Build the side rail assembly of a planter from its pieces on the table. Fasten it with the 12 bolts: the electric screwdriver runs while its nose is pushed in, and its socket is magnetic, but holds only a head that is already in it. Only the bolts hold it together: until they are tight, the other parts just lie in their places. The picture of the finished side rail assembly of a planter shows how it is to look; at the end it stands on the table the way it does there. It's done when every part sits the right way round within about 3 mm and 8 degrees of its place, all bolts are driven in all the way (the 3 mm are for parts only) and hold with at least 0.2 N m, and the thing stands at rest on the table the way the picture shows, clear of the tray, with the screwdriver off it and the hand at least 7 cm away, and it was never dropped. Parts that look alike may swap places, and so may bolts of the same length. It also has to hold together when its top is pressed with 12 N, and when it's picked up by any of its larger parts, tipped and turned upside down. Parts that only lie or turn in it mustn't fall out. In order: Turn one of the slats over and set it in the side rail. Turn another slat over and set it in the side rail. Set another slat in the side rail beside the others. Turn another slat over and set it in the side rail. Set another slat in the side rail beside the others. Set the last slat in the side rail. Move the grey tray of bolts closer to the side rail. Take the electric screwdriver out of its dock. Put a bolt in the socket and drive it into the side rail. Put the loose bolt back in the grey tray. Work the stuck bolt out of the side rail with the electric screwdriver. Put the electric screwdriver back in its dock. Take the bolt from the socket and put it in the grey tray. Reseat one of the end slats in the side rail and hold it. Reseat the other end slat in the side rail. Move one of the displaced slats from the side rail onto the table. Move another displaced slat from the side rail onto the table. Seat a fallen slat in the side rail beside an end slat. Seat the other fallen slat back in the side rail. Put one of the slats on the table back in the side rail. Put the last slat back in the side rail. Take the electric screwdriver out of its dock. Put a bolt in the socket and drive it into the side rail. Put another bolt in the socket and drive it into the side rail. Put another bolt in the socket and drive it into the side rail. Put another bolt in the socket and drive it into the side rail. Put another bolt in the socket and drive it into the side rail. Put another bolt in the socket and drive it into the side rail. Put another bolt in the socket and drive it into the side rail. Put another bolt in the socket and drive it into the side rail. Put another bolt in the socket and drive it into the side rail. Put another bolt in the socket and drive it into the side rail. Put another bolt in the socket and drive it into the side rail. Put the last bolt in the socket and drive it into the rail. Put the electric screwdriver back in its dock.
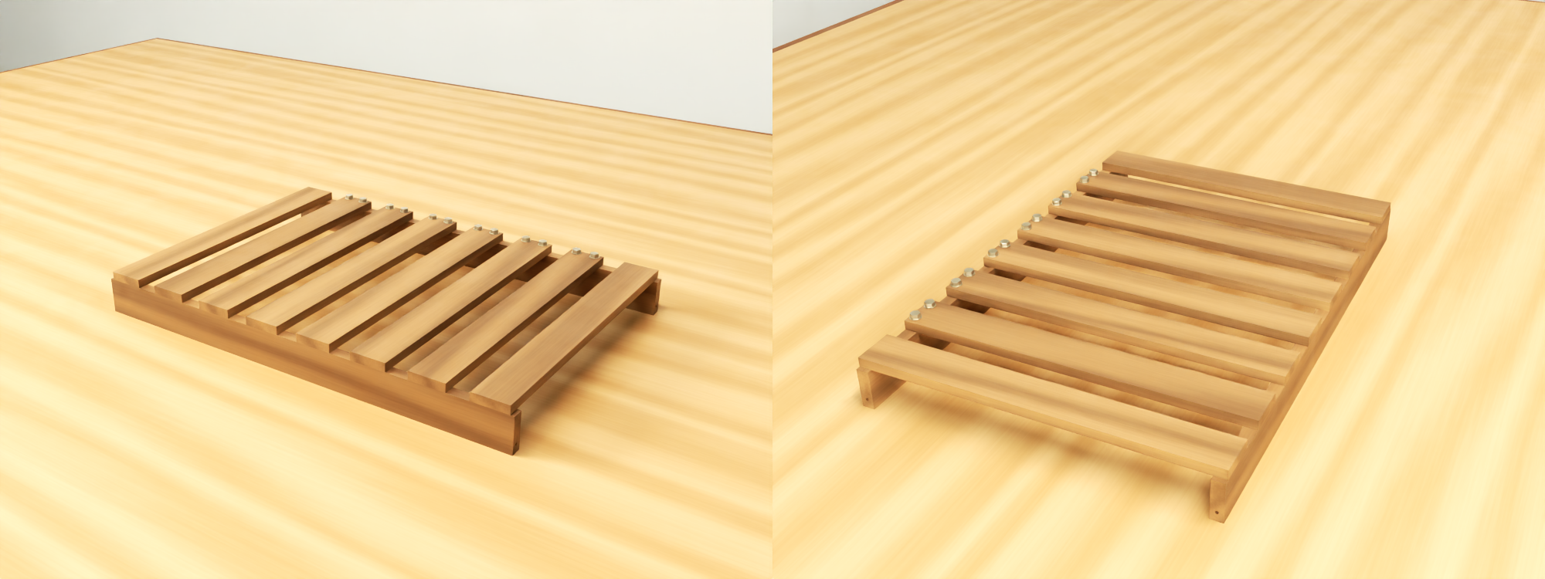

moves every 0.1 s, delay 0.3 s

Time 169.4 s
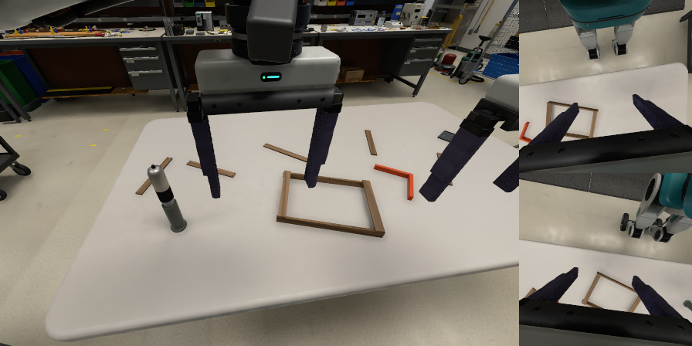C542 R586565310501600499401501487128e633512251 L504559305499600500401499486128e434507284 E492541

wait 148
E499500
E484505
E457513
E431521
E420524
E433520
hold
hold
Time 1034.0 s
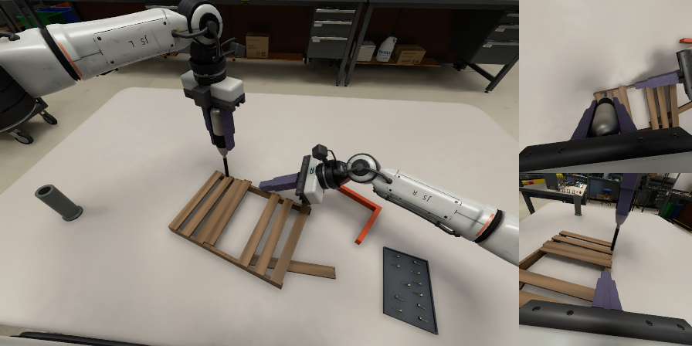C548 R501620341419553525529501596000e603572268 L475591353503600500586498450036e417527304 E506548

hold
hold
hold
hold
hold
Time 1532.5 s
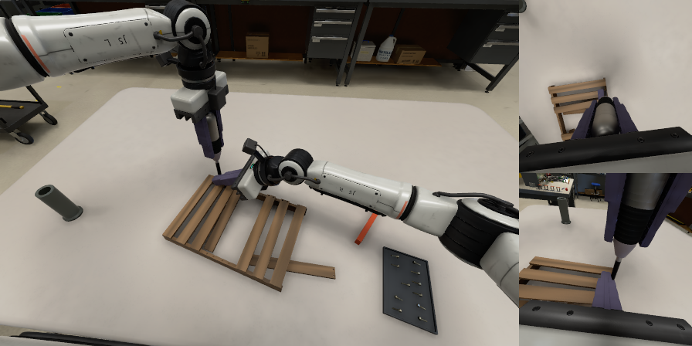C548 R467618346423555533539501592000e579571282 L471591348501600502539498592036e411523301 E506548

hold
hold
hold
hold
hold
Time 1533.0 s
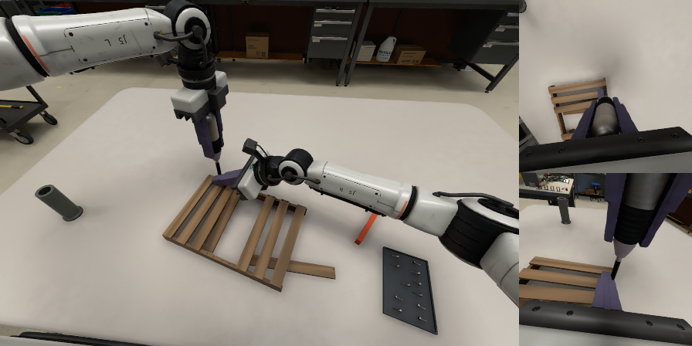C548 R467618346423555533539501592000e579571282 L471591348501600502539498592036e411523301 E506548

hold
hold
hold
hold
hold
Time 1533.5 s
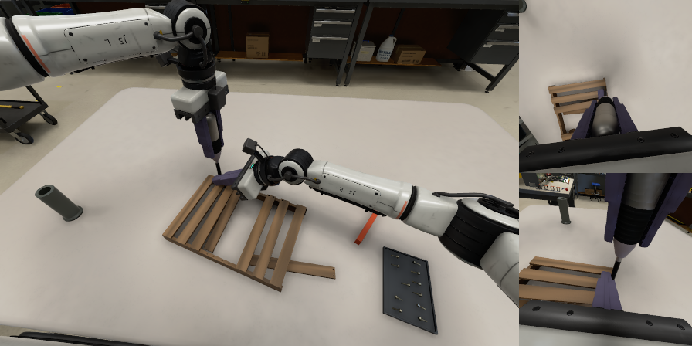C548 R467618346423555533539501592000e579571282 L471591348501600502539498592036e411523301 E506548

hold
hold
hold
L498501496504500498500
R508528499 L496501493507500497500
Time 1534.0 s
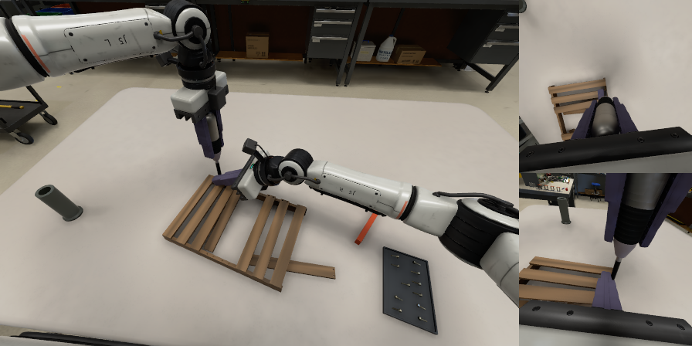C548 R467618346423555533539501592000e579571282 L471591348501600502539498592036e411523301 E506548

R508529500 L495501491508500496500e475496488
hold
R509530501
hold
L497502494
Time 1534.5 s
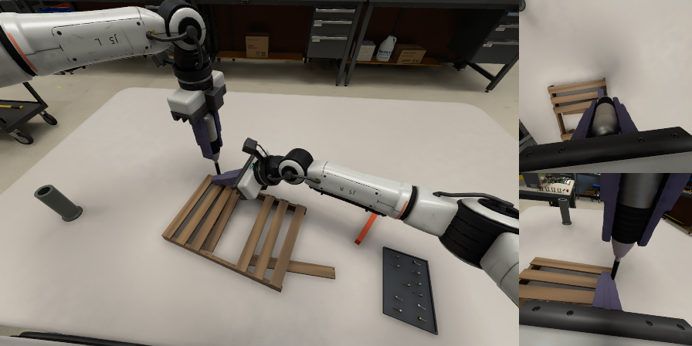C548 R467618345423555532539501592000e579571282 L470590347502600504539496592036e408522300 E506548

hold
hold
L497502494
hold
hold
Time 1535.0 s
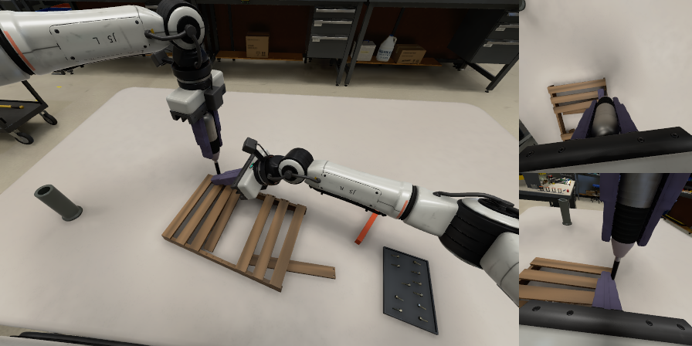C548 R467618345423555532539501592000e579571282 L470590347502600504539496592036e408521300 E506548

hold
hold
hold
hold
hold
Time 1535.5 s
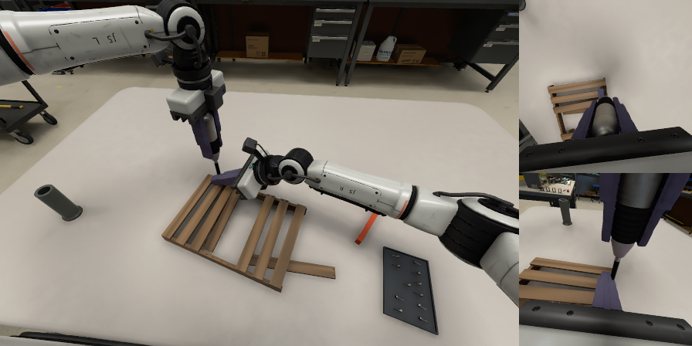C548 R467618345422555532539501592000e579571282 L470590347502600504539496592036e408521300 E506548

hold
hold
hold
hold
hold
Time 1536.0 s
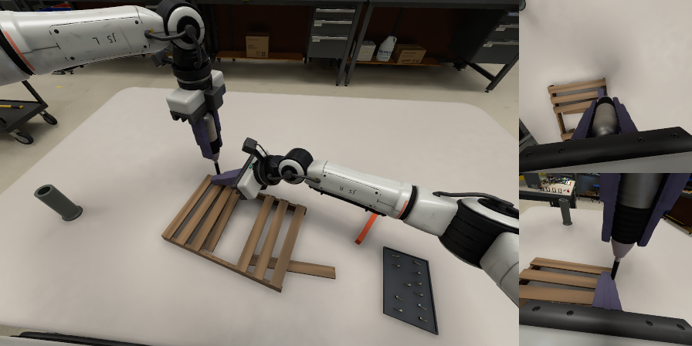C548 R466618345422555532539501592000e579571282 L470590347502600504539496592036e408521300 E506548

hold
hold
hold
hold
hold
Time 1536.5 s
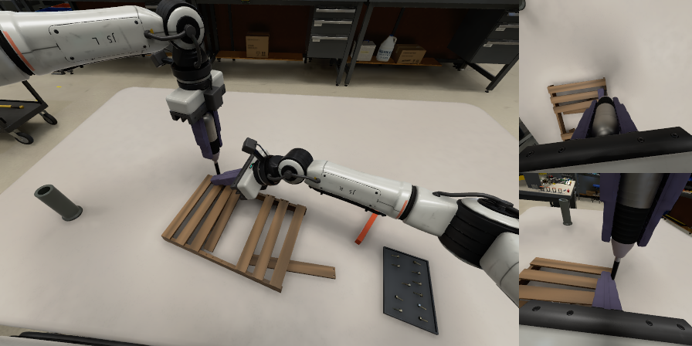C548 R466618345422555532538501592000e579571282 L470590347502600503539496592036e408521300 E506548

hold
hold
hold
hold
hold
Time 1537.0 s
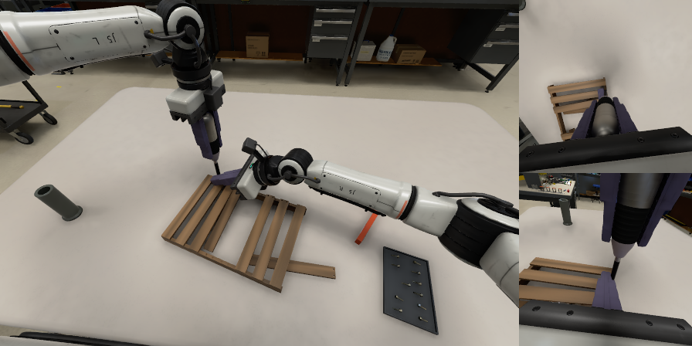C548 R466618345422555532538501592000e579571282 L470590347502600503539496592036e408521300 E506548

hold
hold
hold
hold
hold
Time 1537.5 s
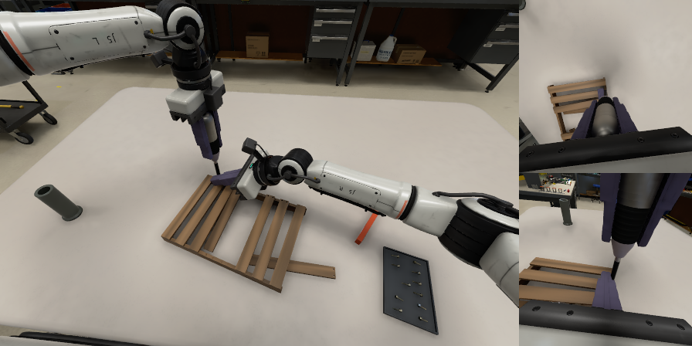C548 R466618345422555532538501592000e579571282 L470590347503600503539496592036e408522300 E506548

hold
hold
hold
hold
hold
